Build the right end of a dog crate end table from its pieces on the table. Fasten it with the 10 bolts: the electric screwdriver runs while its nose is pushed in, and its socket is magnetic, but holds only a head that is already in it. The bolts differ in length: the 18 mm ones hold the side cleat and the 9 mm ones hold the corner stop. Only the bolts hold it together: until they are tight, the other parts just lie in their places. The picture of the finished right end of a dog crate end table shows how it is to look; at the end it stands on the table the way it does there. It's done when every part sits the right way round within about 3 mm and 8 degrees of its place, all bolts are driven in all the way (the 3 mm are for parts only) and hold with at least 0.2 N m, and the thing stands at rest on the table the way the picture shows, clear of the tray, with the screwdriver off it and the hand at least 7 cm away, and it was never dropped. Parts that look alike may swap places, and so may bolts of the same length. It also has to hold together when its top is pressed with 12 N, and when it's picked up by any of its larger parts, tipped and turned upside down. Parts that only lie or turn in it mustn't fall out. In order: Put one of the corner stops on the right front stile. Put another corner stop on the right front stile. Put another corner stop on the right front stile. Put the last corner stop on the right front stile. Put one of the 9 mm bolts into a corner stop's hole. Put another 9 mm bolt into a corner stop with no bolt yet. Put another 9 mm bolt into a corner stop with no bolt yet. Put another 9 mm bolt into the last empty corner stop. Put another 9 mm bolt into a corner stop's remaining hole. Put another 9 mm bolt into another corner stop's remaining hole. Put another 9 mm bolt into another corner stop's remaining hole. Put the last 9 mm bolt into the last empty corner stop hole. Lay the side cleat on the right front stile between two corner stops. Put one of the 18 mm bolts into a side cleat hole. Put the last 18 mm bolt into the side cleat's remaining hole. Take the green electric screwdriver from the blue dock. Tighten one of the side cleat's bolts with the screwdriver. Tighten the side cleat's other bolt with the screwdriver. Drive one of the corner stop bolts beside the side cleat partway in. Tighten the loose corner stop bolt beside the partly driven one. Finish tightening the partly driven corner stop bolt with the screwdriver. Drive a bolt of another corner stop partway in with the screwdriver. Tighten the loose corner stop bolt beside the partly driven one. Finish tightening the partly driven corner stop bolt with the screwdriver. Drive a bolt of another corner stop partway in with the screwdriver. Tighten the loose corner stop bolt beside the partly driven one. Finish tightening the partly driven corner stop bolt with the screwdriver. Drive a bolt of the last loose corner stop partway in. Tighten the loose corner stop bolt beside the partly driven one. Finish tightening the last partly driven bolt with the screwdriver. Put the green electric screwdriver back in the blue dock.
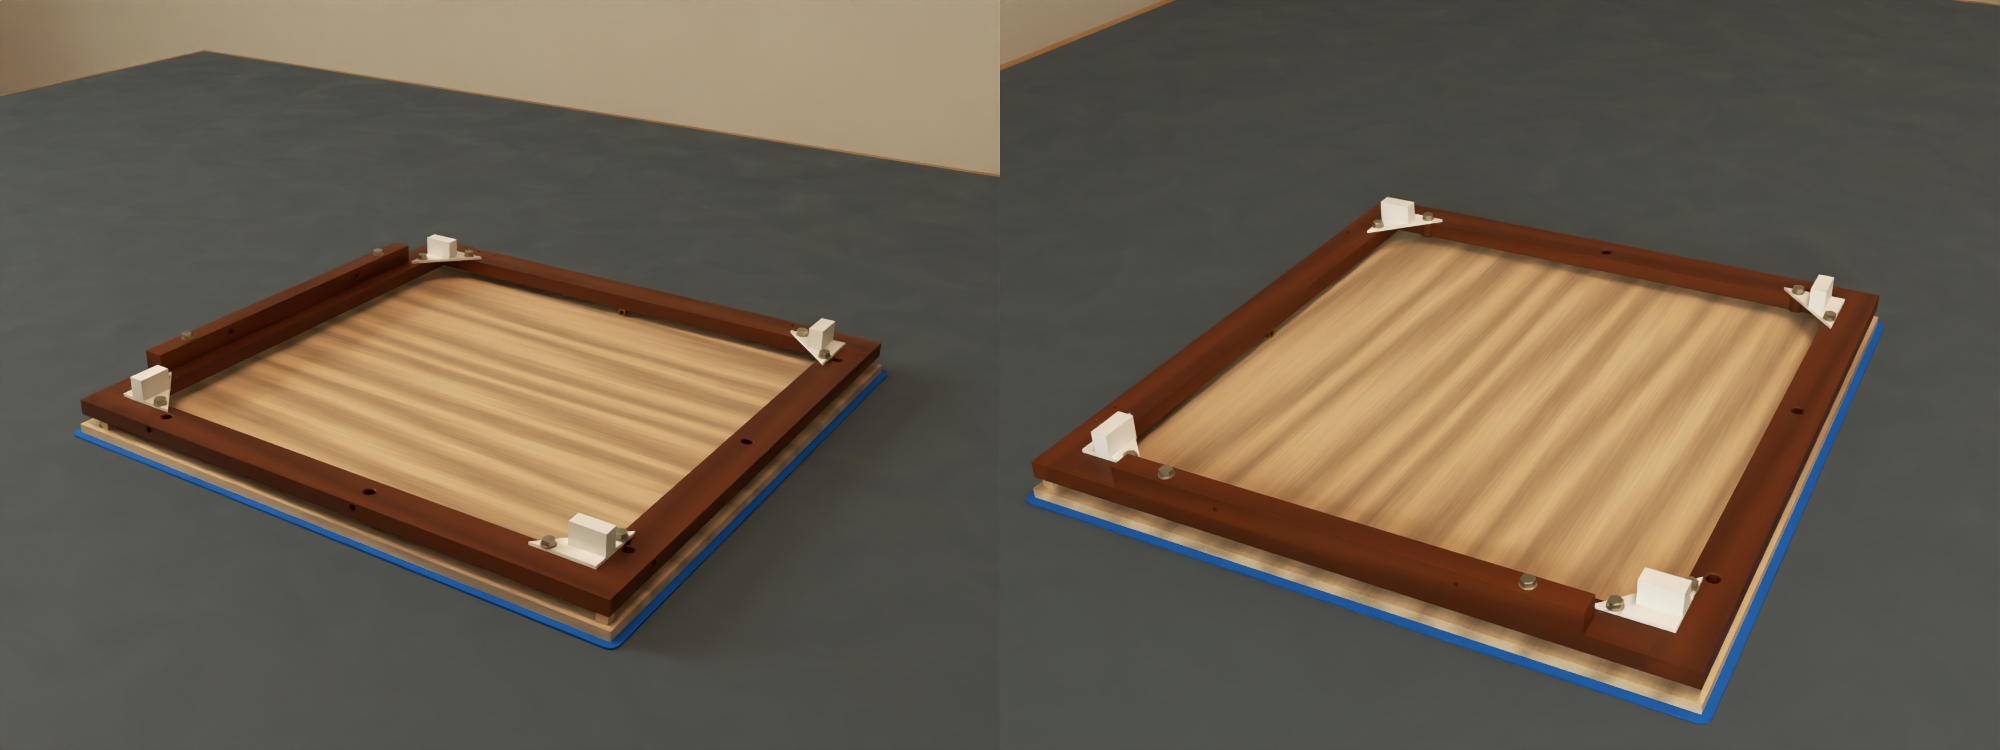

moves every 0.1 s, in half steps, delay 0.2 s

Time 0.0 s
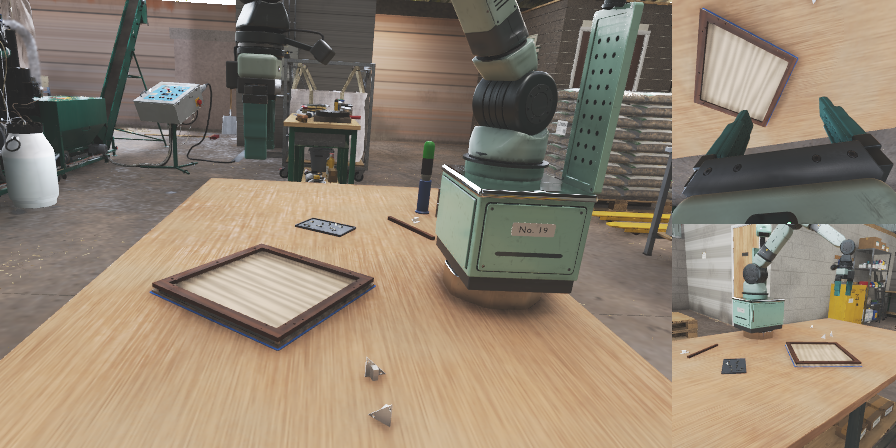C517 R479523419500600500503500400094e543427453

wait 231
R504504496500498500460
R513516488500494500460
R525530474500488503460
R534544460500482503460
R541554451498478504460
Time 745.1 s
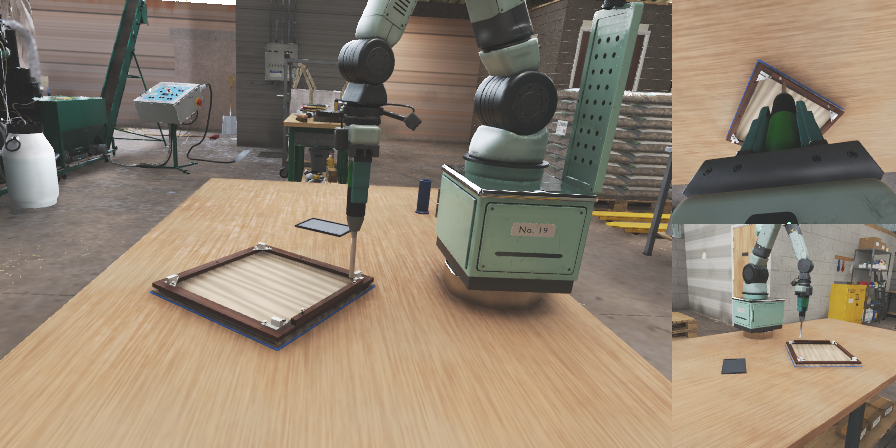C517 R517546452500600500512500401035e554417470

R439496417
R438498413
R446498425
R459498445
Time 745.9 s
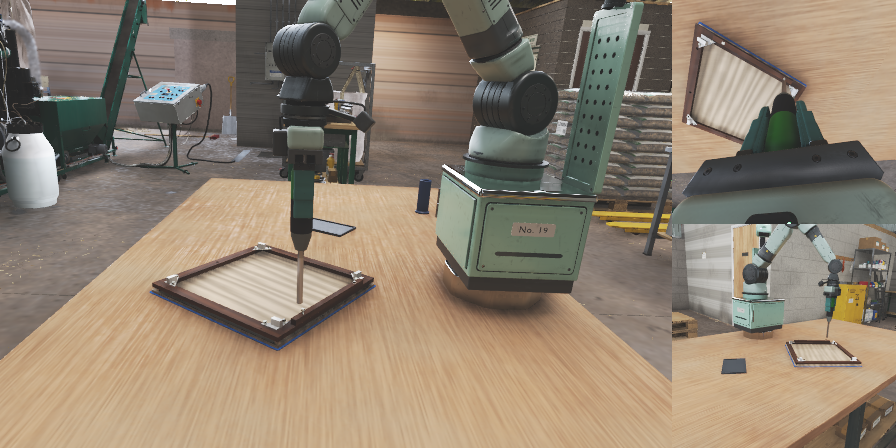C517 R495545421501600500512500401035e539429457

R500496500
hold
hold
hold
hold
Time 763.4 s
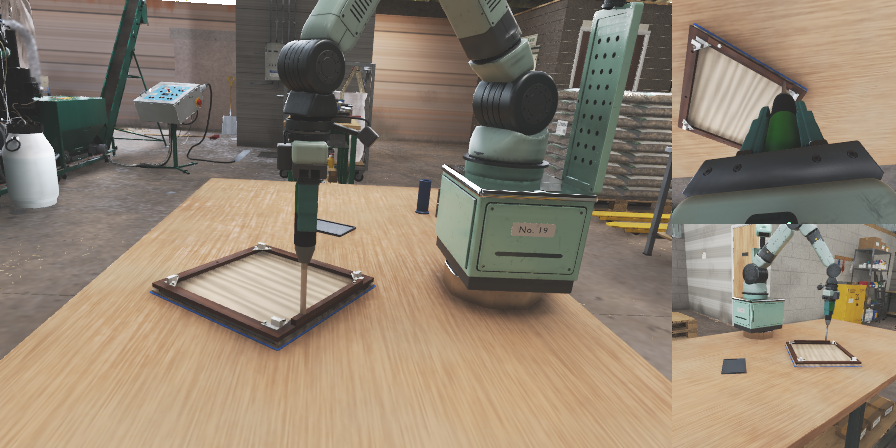C517 R496550421500600500512500401035e537430455

hold
hold
hold
hold
hold
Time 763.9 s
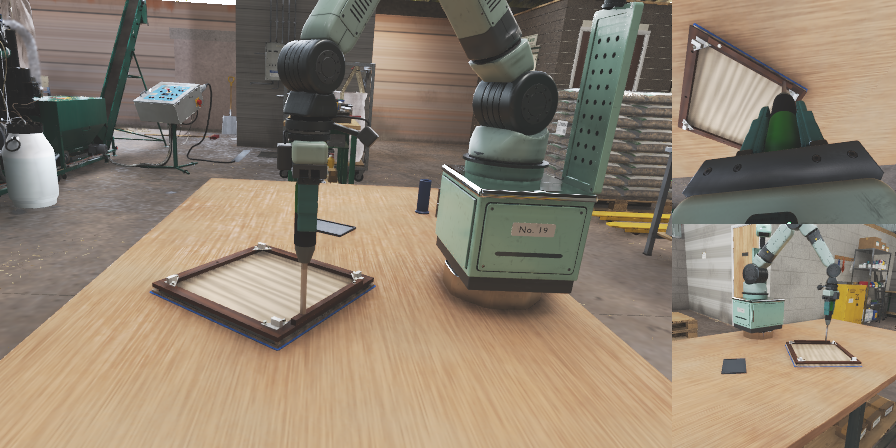C517 R496550421500600500512500401035e537430455

hold
hold
hold
hold
hold
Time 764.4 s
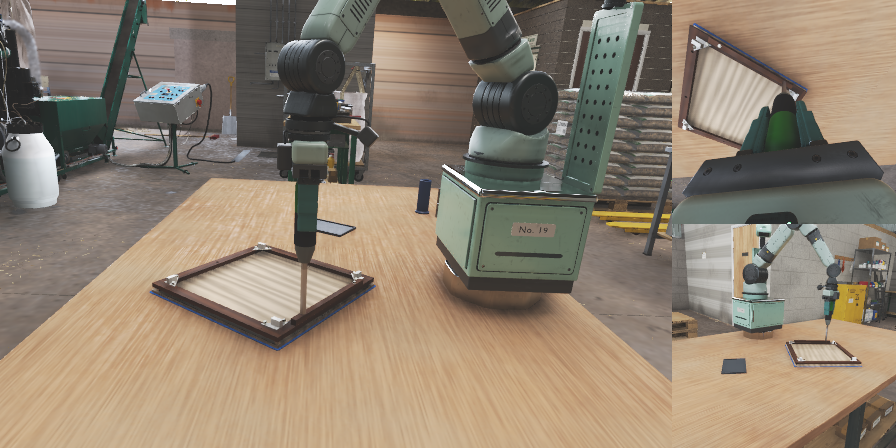C517 R496550421500600500512500401035e537430455

hold
hold
hold
hold
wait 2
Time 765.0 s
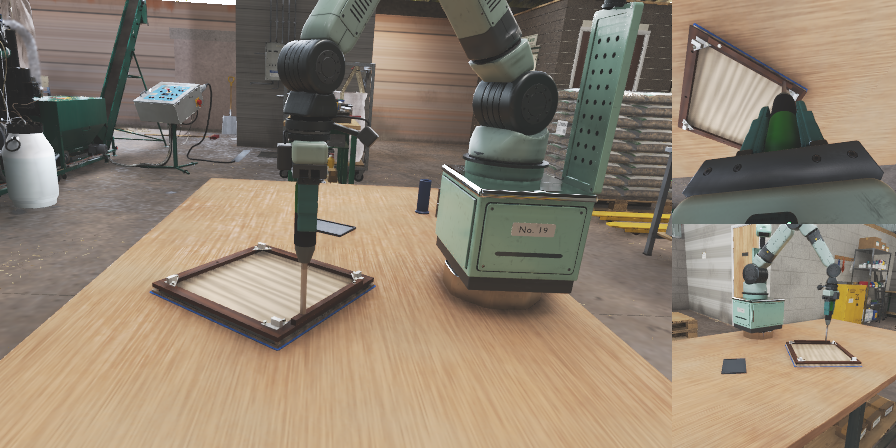C517 R496550421500600500512500401035e537430455

hold
hold
hold
hold
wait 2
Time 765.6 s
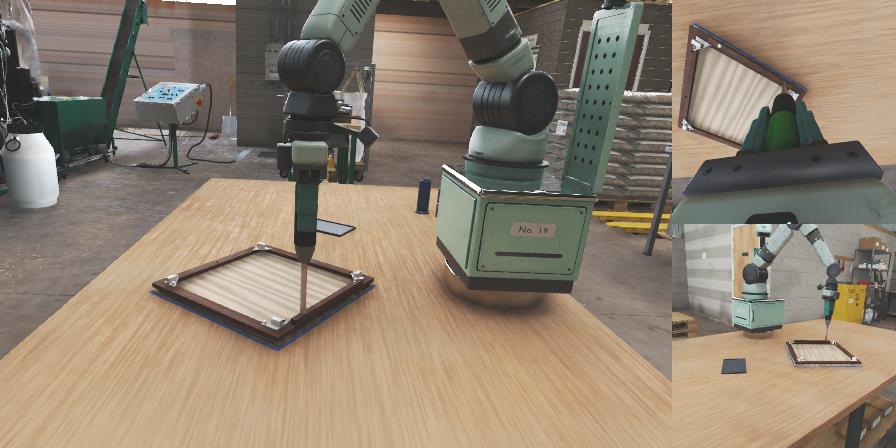C517 R496550421500600500512500401035e537430455

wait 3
R501500501
R501490501
R497482500
R492476497
R481482491
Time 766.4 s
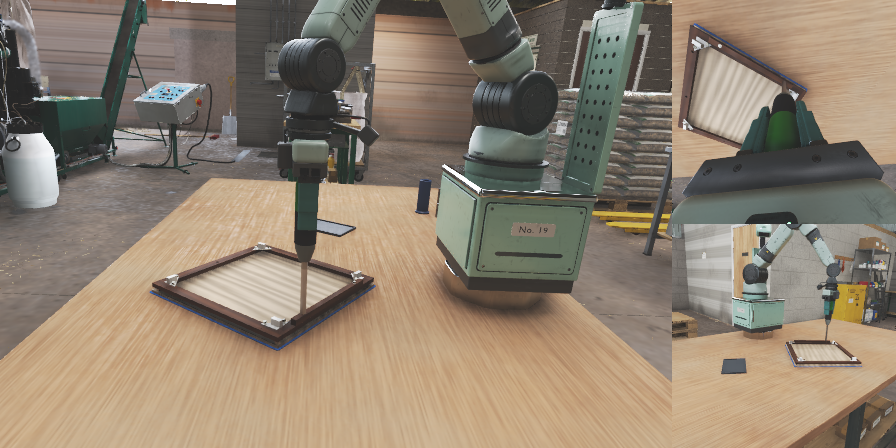C517 R497550421500600500512500401035e538430456

R465494483
R460502480500498500500
R461502482
R472500485
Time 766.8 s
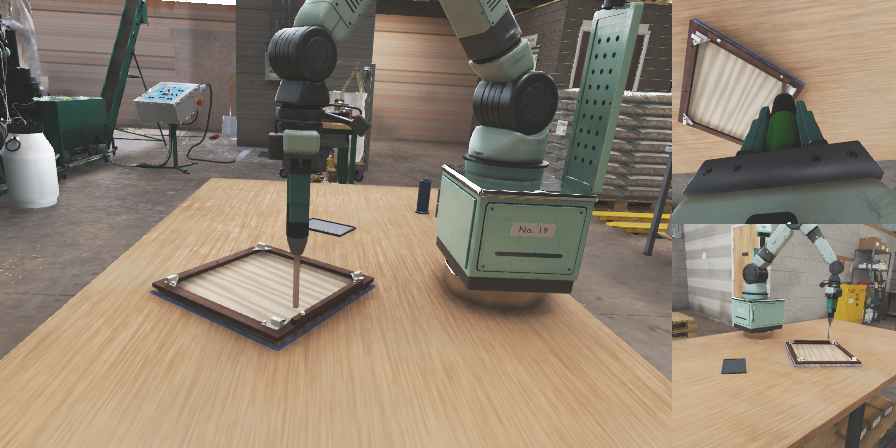C517 R492547419501600500512500401035e537431456

R488498492
hold
hold
hold
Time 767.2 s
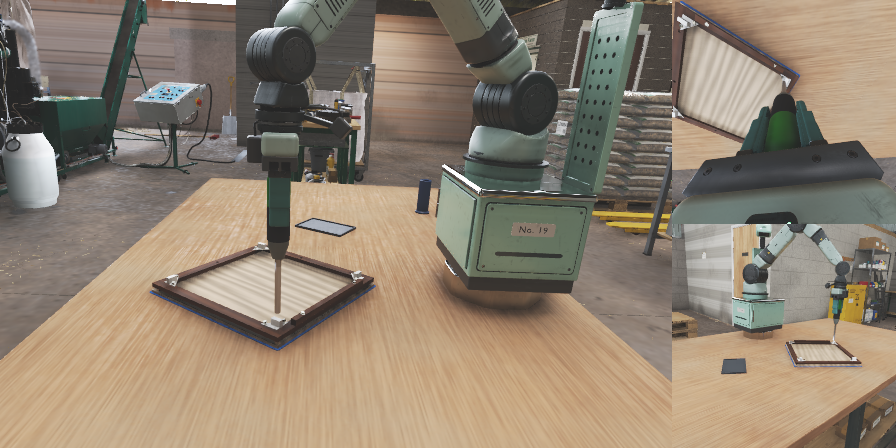C517 R486548416501600500513500401035e533434454

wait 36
R507500502
R517504503
R515508502
R510512502
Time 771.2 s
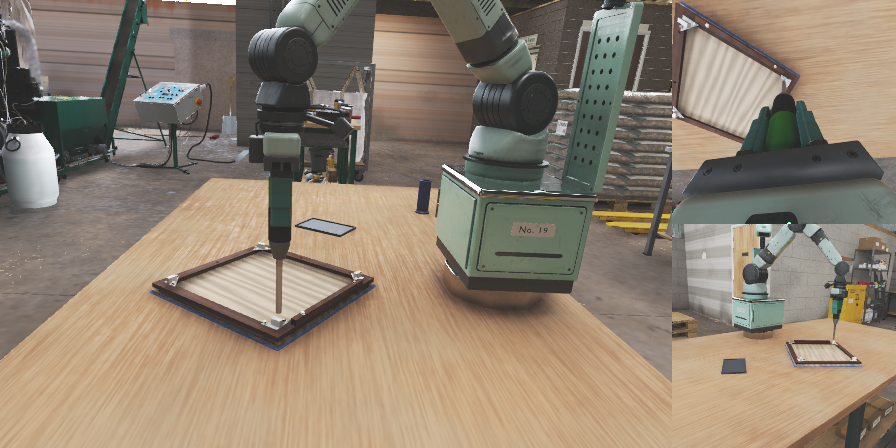C517 R487548416500600500512500401035e534434454

R504510502
hold
R500498500
hold
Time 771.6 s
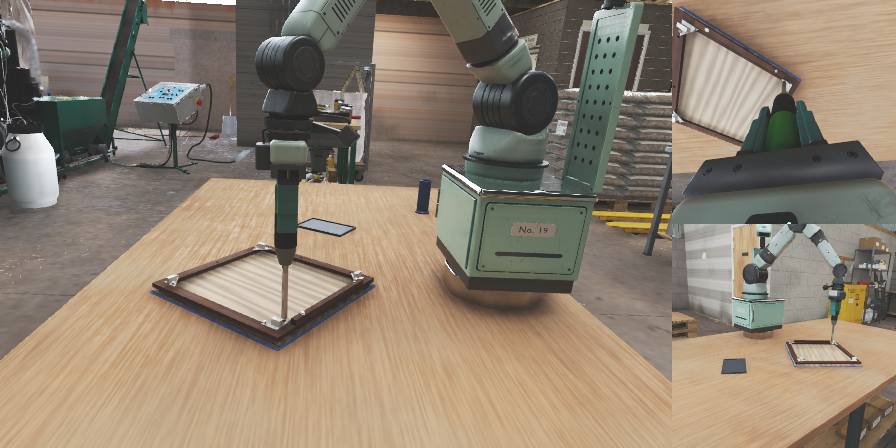C517 R489550417500600500512500401035e534434454

hold
hold
hold
hold
hold
hold
hold
hold
hold
hold
hold
hold
hold
hold
hold
hold
hold
hold
hold
hold
hold
hold
hold
hold
R499498501
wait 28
R500500500
R500504500
R501504501
R500504500
R500502500
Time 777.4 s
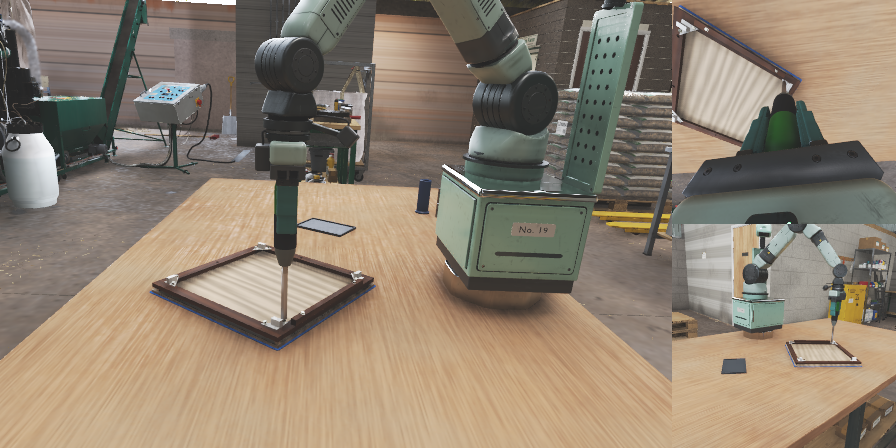C517 R489551417500600500512500401035e534434453

hold
R504502499
R507500499
R509500497
